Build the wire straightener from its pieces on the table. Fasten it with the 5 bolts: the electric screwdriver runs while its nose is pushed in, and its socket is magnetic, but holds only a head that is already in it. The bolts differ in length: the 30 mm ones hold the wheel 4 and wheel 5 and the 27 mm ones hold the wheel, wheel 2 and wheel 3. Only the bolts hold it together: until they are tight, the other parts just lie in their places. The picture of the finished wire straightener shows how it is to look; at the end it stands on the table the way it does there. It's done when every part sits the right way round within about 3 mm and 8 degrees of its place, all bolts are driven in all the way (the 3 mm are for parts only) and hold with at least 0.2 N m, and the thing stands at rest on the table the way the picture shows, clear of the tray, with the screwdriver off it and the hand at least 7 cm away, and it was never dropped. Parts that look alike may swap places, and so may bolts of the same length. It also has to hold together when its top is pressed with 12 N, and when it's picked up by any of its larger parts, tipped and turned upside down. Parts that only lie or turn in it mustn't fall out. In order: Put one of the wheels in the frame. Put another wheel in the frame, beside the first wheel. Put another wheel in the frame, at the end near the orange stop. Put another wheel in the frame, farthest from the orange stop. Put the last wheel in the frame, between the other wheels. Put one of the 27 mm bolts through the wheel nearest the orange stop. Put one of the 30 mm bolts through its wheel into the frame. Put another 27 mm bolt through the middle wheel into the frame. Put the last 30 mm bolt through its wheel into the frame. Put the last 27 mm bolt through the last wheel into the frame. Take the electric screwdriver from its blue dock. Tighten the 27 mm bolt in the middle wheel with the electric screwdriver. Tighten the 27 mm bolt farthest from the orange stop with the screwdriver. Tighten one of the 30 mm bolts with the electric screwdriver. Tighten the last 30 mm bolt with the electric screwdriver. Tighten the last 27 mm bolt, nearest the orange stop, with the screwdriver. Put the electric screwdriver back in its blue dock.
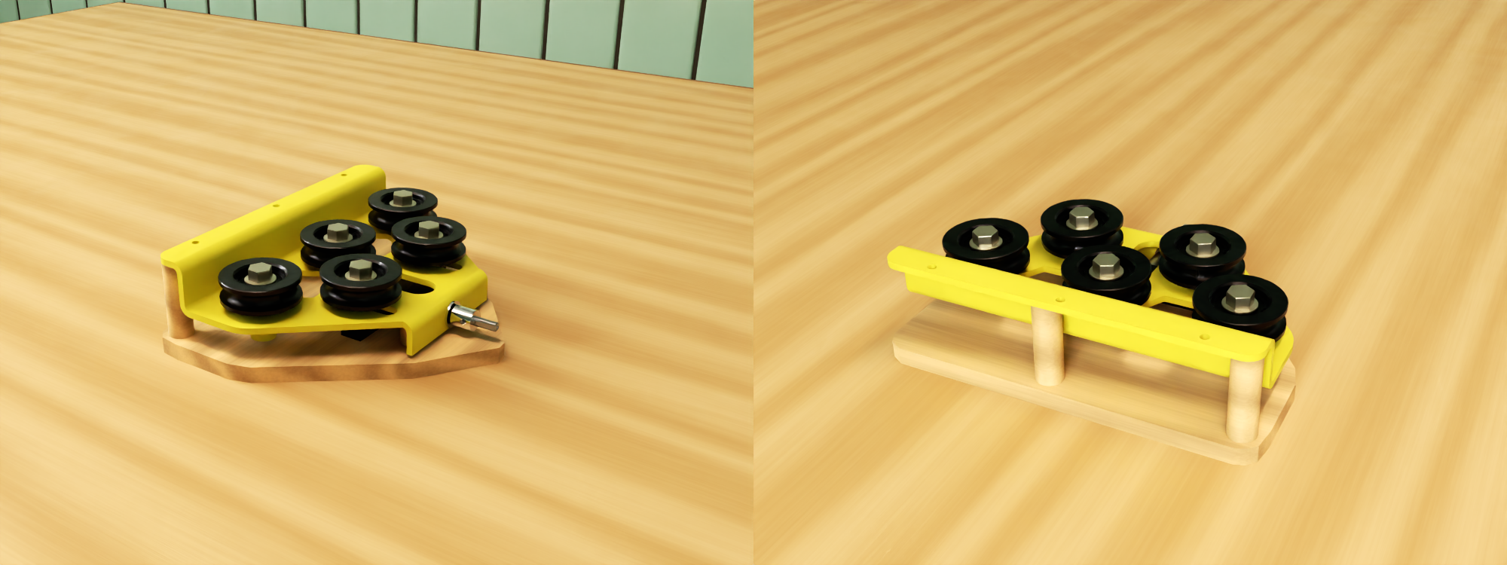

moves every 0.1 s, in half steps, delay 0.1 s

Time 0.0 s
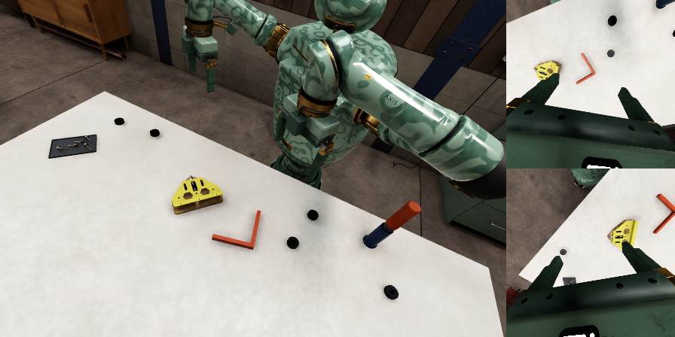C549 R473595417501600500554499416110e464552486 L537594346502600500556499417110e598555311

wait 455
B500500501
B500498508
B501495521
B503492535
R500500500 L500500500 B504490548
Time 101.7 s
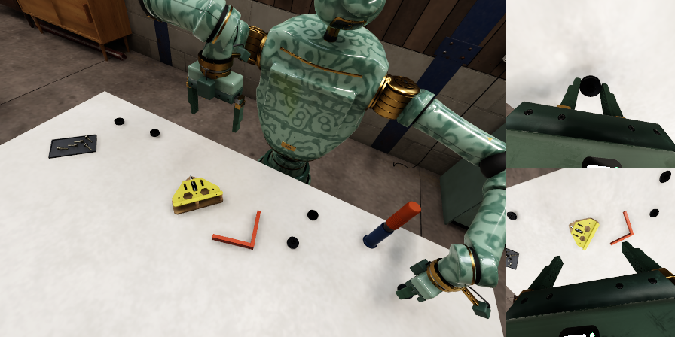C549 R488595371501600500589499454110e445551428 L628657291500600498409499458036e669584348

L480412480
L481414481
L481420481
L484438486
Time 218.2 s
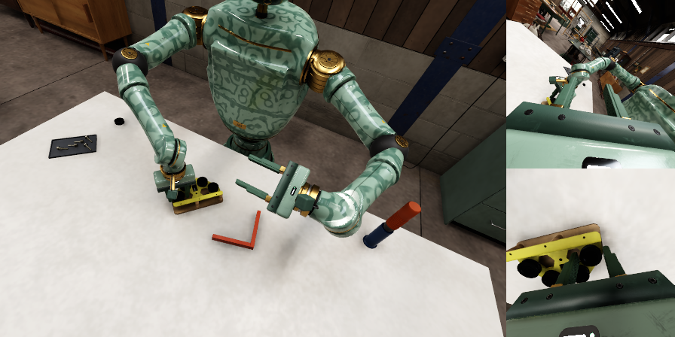C549 R463671359500600500407500462043e423591416 L507597335410498543539451578050e606599364

R500498500
R500496500
R499476502
R495452509499502502500
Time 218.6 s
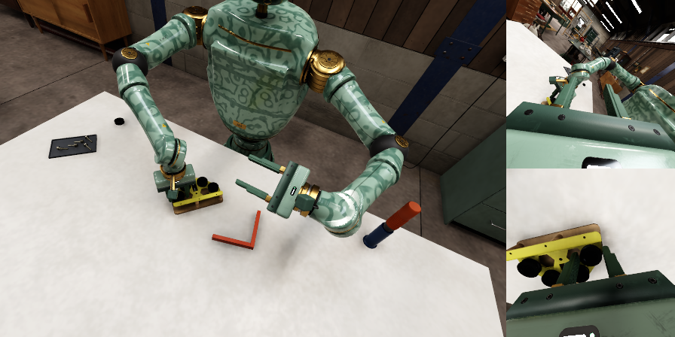C549 R463669359500600500408500462043e423590416 L507597335410498543539450578050e606599364

R477444528499508502500
R455454550500516500500
R440470568501522498500
R434486576501524498515
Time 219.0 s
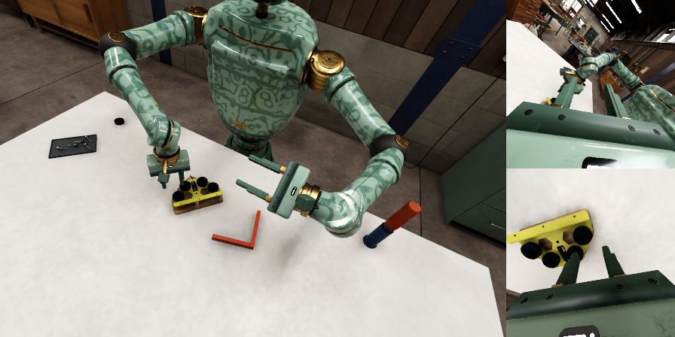C549 R455660368500600499404499471043e411582424 L507597335410498543539451578050e606599364

R432494578500526500500
R430496577502526501500
R428498576502526501500
R428500578502526501500
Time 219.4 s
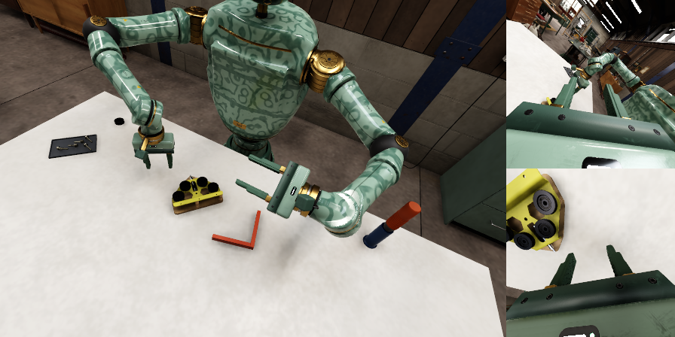C549 R440659384500600499401499490058e396581439 L507597335410498543539451578050e606599365

R429500579502526501500
R432500578503526499500
R431502580502524501500
R429504581502524501500
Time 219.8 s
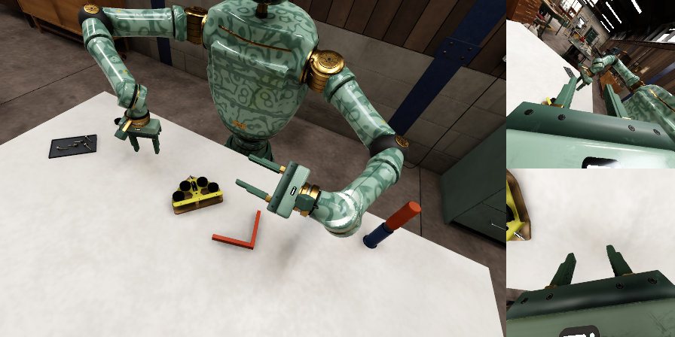C549 R425659400500600499400500508058e386580459 L507597335410498543539451578050e606599365

R429506579500526500500
R430508577500526500500
R432508578502524501500
R434508578502524501500
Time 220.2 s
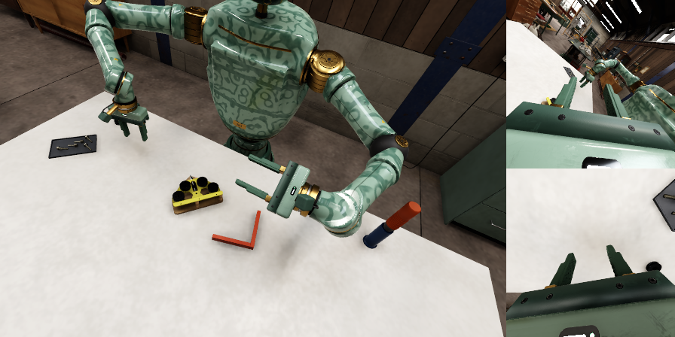C549 R410660417500600499404500527058e382582481 L507597335410498543539451578050e606599365

R432506578502526501500
R432506578502526501500
R431508575502524501500
R431510573500524500500
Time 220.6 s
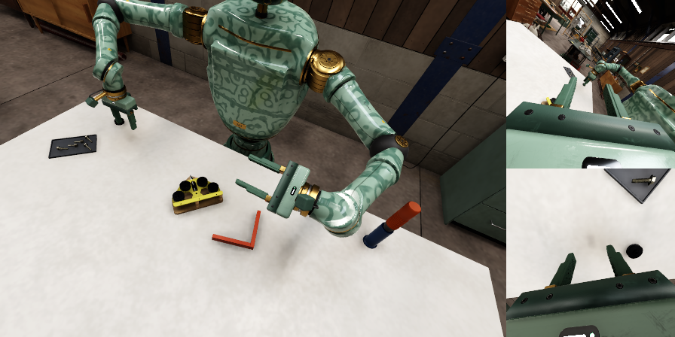C549 R395662433500600500410500544058e383584502 L507597335410498543539451578050e606599364

R432510571500524500500
R435512570502524501500
R445510559501520503500
R462506542501514503500
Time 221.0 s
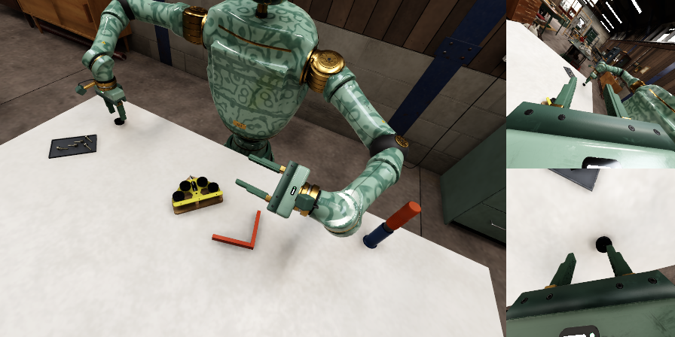C549 R382665447500600500419500559058e388585517 L507597335410498543539451578050e606599365

R479502522
R493500508500502500500
R499500502
hold
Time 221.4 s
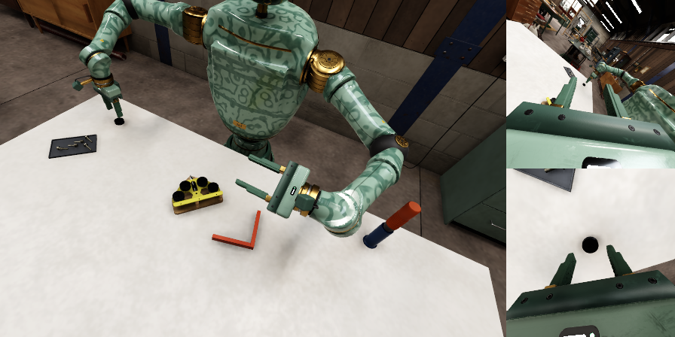C549 R379665450500600500421500561058e389586519 L507597335410498543539451578050e606599364

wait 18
R500502500
R502518501
R503534503
R504542501
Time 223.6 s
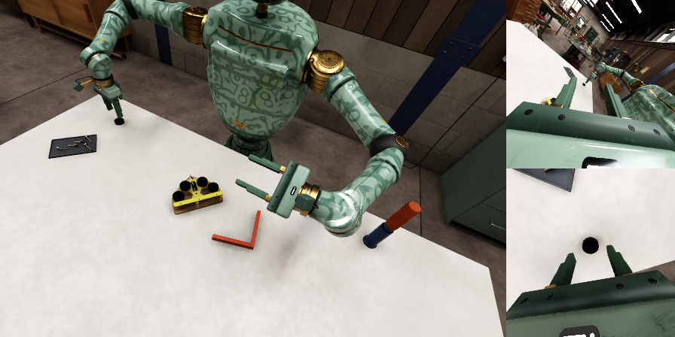C549 R379668450499600500421499561058e389586518 L507597335410498543539451578050e606599364

R504544501
R502538501
R501530503
R500516500
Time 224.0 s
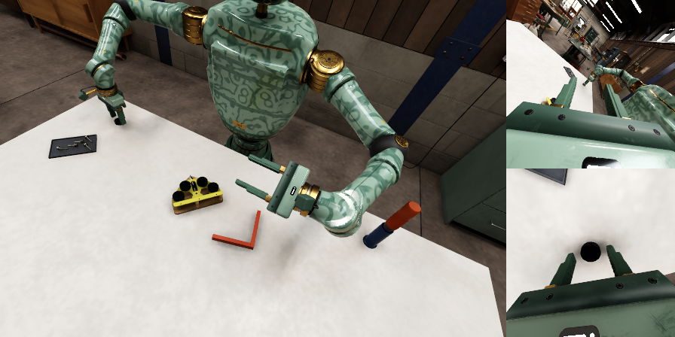C549 R380676450500600500421499561058e387586514 L507597335410498543538451578050e606599364

hold
hold
R500498500500500500467
hold
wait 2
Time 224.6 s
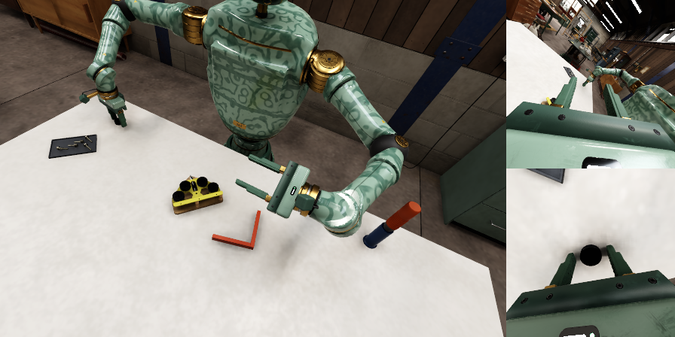C549 R380678450499600500421499561058e387586514 L507597335410498543538451578050e606599364

hold
hold
hold
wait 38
R502488501 L492506506497500501500
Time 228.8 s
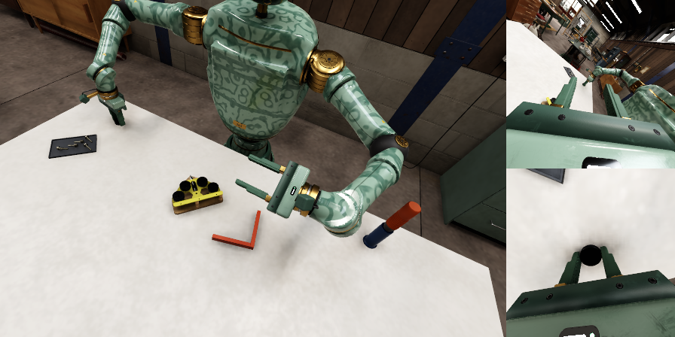C549 R380678450499600500421499561037e387586514 L507597335410498543539451578050e606599364

R503462499 L472520513490500505500
R511442487498500495500 L451534523480500510506
R530434468494498487500 L435548534474500512500
R550440448489498477500 L425556539469500515500
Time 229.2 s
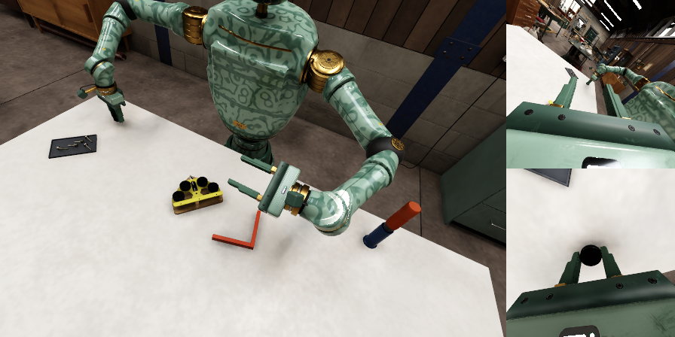C549 R381669448502600499421502561037e388586516 L500602338410498544541461582056e602604364

R565452430485496469500 L421558538469500516500
R573462420482496466500 L421556538469500516500
R575466416482496466500 L421558538469498515500
R576466419481496464500 L430552535473498511500
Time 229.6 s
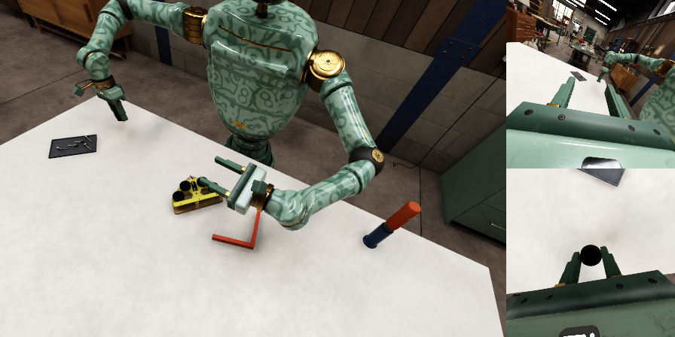C549 R395659433523597488422525557037e385585509 L483615347411498545544485588056e591614363

R578464419481496464500e487492448 L448540528478500509500e462524499
R579464420480496465500 L466524518485500505500
R578464419480498467500 L485510507
R577466421480498465500
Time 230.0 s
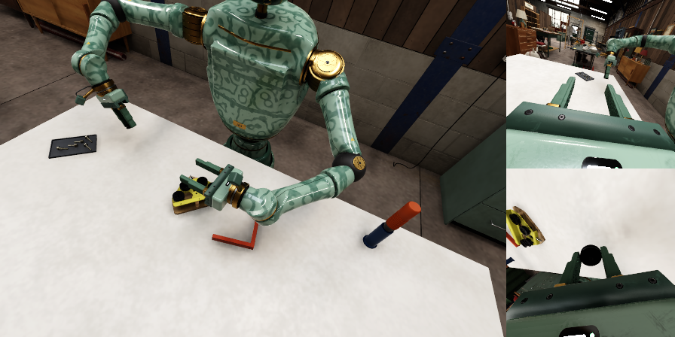C549 R409652418544587479428548551037e383584500 L473622352411498545545500589056e585617363

R575464421479498465500
R575462421479498465500
R574462418478498467500
R576462417478498467500e503518433
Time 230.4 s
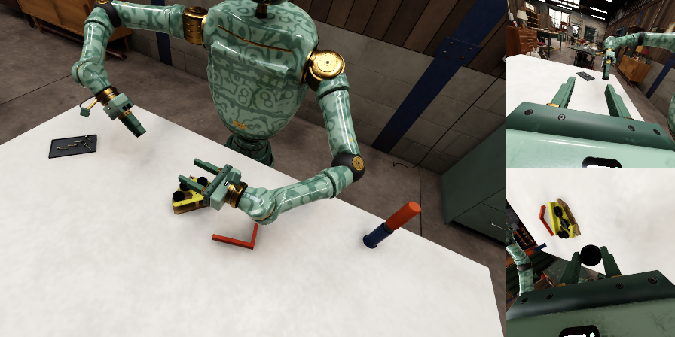C549 R425645401564570469442571541037e382586488 L472622352410499544544500590056e585617363

R576462417480500465500
R574462418480500465500 L502500501499500502500
R569462419478500467500
R569458419478500467500
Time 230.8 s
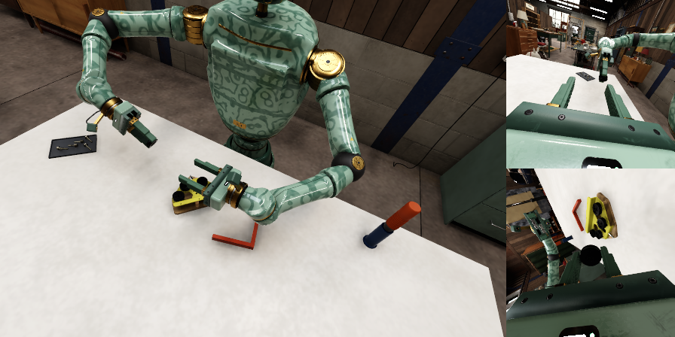C549 R443635381580544461463589526037e384593470 L473622352410498544544501590056e585617364

R569456419478500467500
R569458419478500467500
R566458422480502467500
R561462430483502471500
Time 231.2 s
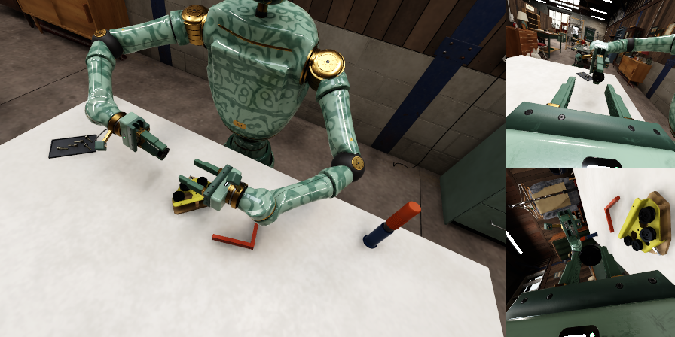C549 R457626364589518457486598511037e391605456 L473622352410498544544501590056e585617364

R549474447487502476500
R534484465491502484500
hold
L499498502
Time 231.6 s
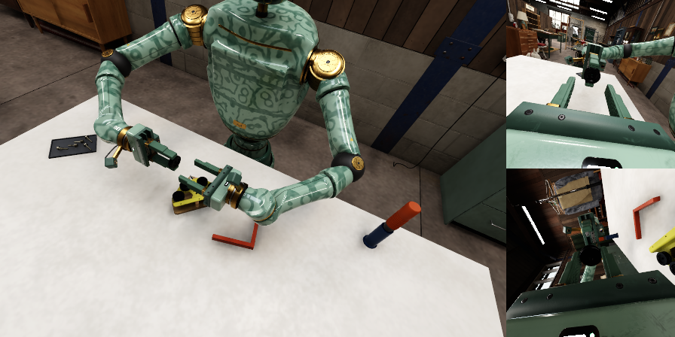C549 R465621354590501456500600503037e397611448 L473622352410498544544501590056e585617363

hold
R502500501
hold
hold
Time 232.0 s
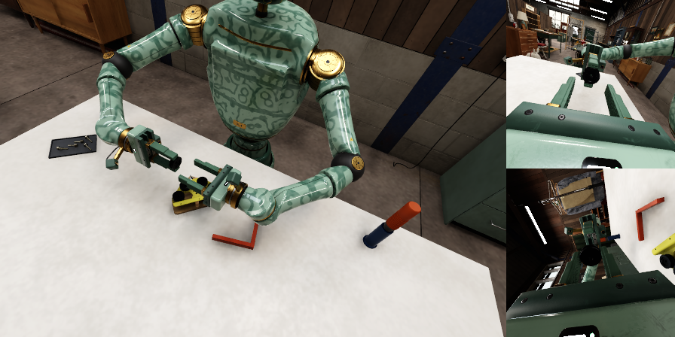C549 R466621354589501455500600503037e397611448 L473622352410498544544501590056e585617363

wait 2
L499500502
L487498508
L474496514
L467494516
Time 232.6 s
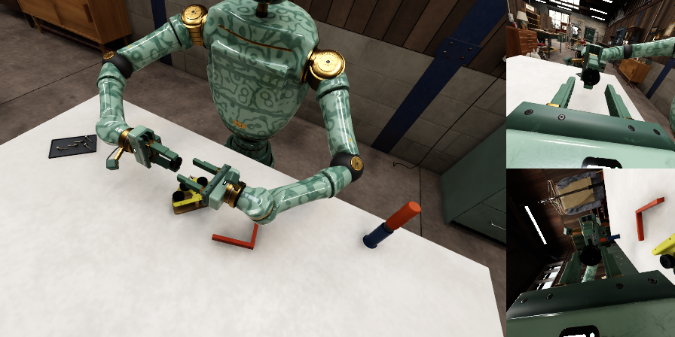C549 R466621354589501455500600503037e397611448 L470622353410498544544501590056e583618363

L466496518
L469496516
L476496515
L486498510
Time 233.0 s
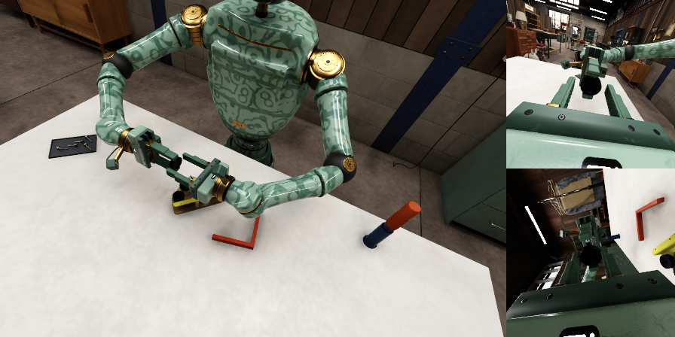C549 R466621354589501455500600503037e397611448 L463621356410498544544501590056e578619363

hold
L500498500
L500498500500500500469
hold
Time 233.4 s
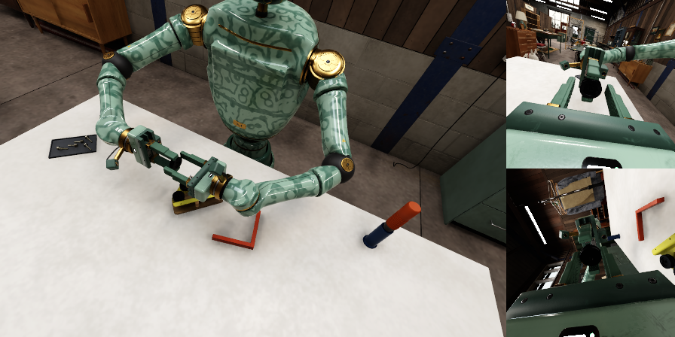C549 R466621354589501455500600503037e397611448 L462621357411498545545501590037e578619363

hold
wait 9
R501498503500500500514
R501498503500500500513
hold
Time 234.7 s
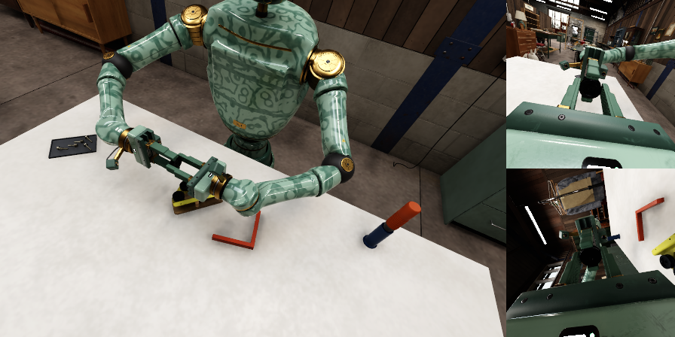C549 R466621354589501455500600503051e397611449 L462621357410498545545501590037e578619363

hold
R497500501
R487500506
R475500510
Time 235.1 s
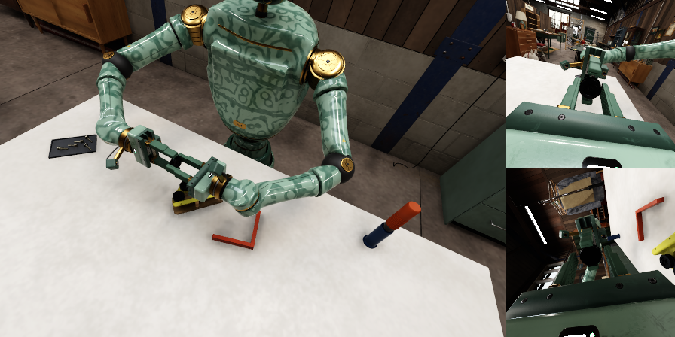C549 R465621355589501455500600503050e396611449 L462621357410498544544501590037e578619363

R472500513
R478500513e487492512
R488500509
hold
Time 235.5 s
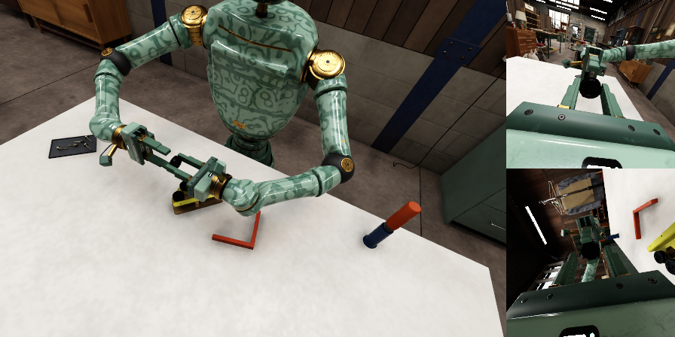C549 R460621357589501455500600503050e394610452 L462621357410498545545501590037e578619363

hold
hold
hold
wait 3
R487500508 L501504503495500496500
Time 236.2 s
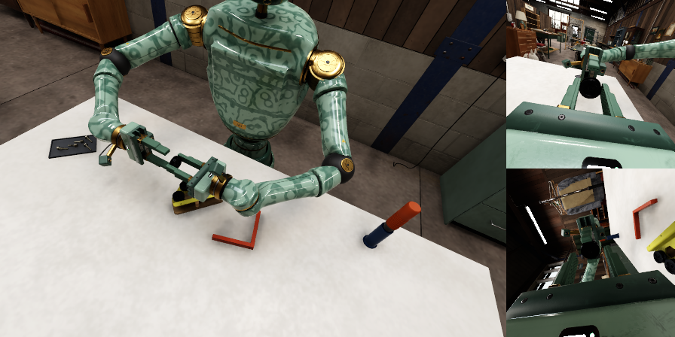C549 R460621357589501455500600503050e394610452 L462621357410498544544501590037e578619362

R465502520 L503512503489500490500
R442506532 L504518508481502483500
R426508540 L505524510474502478500
R416510544 L505528510471502475500
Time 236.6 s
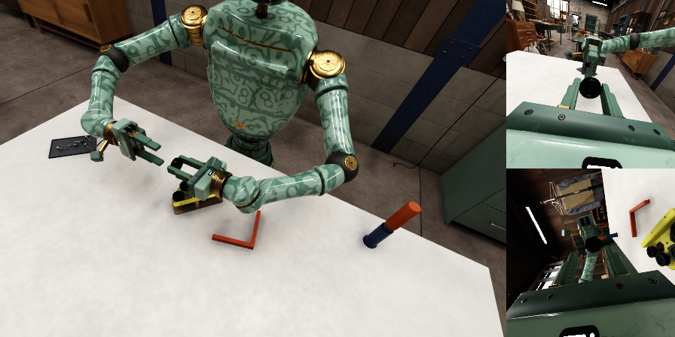C549 R449622363589501455500600503050e391609459 L463625358411514544546508589037e579614360

R412510545 L507530511471504475500
R410510544 L507528511471506475500
R411508541 L507528509469506474500
R426504535 L509528510470506472500
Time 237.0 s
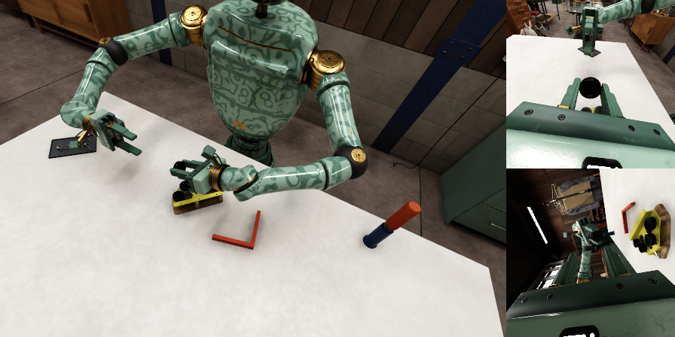C549 R430625372589501455500600503050e388607467 L464632360418539541551518584037e579604357

R443502529 L511528510471508473500
R468500518 L511528510473510474500e479442486
R487500508 L509528510474510472500
L510526508472510471500
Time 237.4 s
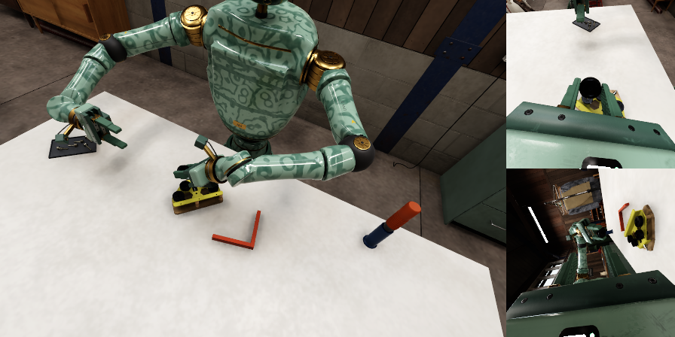C549 R421625376589501455500600503050e387606470 L466638362430562536560523577037e575592354

L510524508472512471500
L510524508474512472500
R502498501 L512526508476512472500
L512526508476512472500
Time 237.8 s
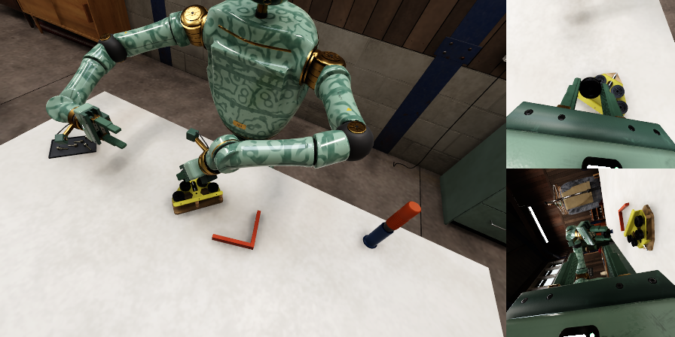C549 R421625376589501455500600503050e387606469 L468644364448581527571523566037e567582353

L512524508477514470500
L512524508477514469500
L513524507478514471500
L513522507478516471500
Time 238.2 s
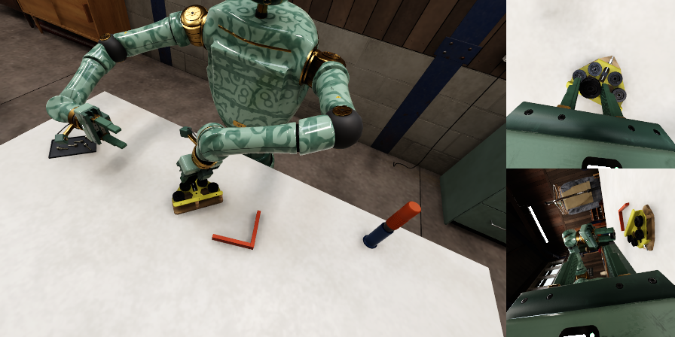C549 R422625376589501455500600503050e387606469 L470650365469594517582517555037e556575354

L514522507481516470500
L513520507482516468500
L513520505484514469500
L511524506487512476500
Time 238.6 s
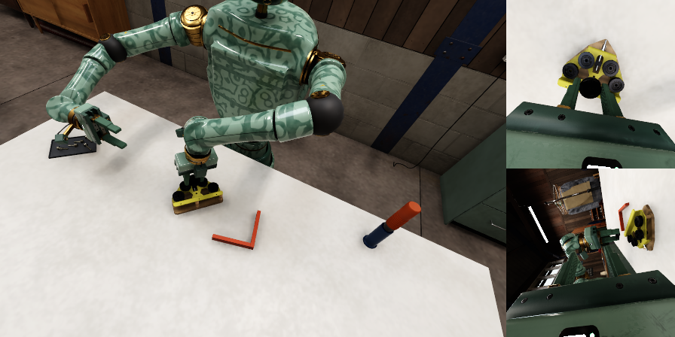C549 R422625376589501455500600503050e387606469 L473655366493600506590504543037e544570358

L507530505490508486500
L506538502
L504540501
L502530501500500500500
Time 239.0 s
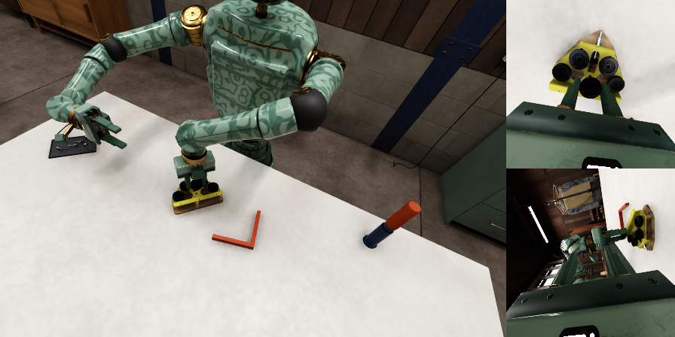C549 R422625376589501455500600503050e387606469 L475663367499600502592500540037e539573359

hold
hold
hold
hold
hold
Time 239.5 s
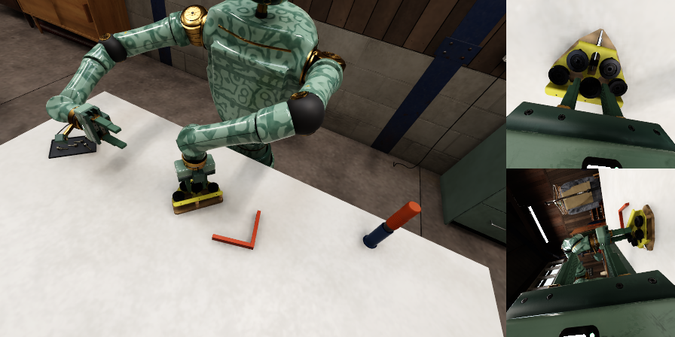C549 R422625376589501455500600503050e387606469 L475665367499600502592500540037e538574359

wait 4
L499504502
L499508502500502500500
L500512500
L500512500
L500510500
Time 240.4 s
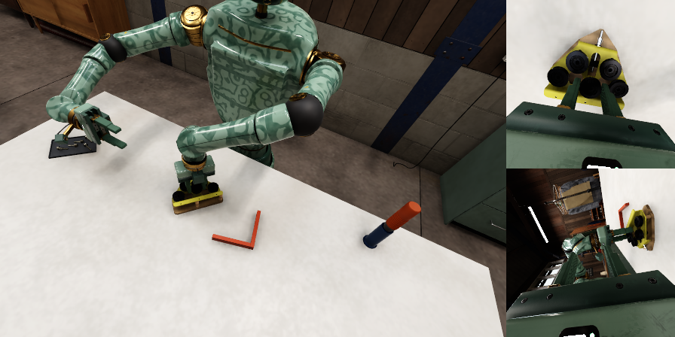C549 R422625376589501455500600503050e387606469 L474667366500600502592500539037e538576360

L499510502
L499510502
L499510502
L500510500
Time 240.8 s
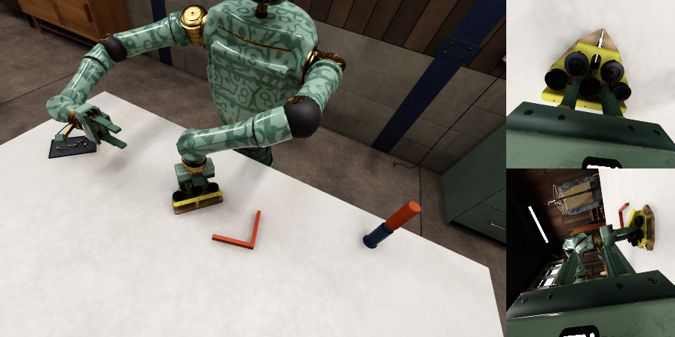C549 R422625376589501455500600503050e387606469 L474669367500600502592500539037e537578360

L500508500
L500506500
L500504500
L500498500
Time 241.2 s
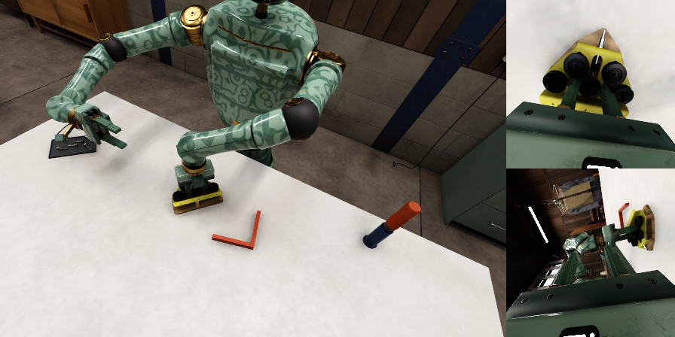C549 R422625376589501455500600502050e387606469 L474671367500600502592500539037e537579360

hold
hold
hold
hold
L501500503
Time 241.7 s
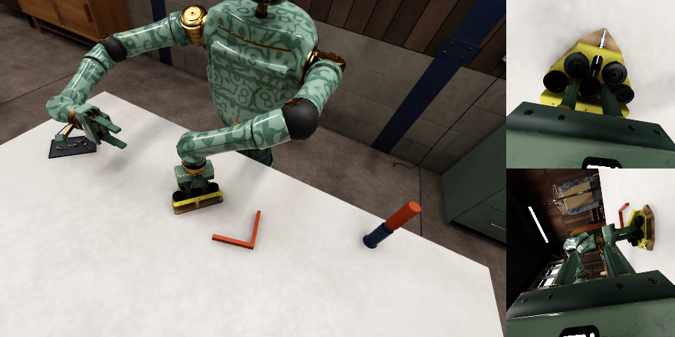C549 R422625376589501455500600503050e387606469 L474671366500600502592500539037e537579360

hold
hold
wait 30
L502498501500502500514
L502498501500502500506
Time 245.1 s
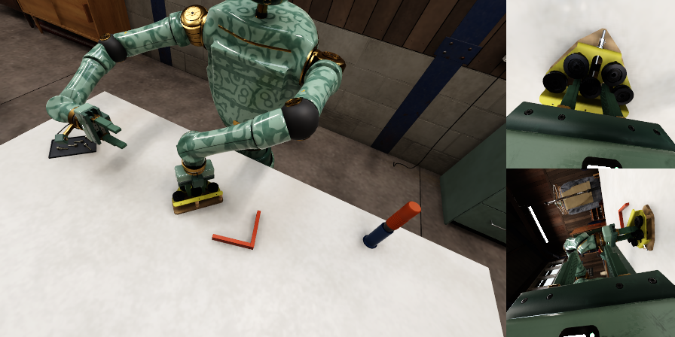C549 R422625376589501455500600503050e387606469 L474671367500600502592500539039e537578360

L500500500500500500500
L500500500
L502490501
L504464499
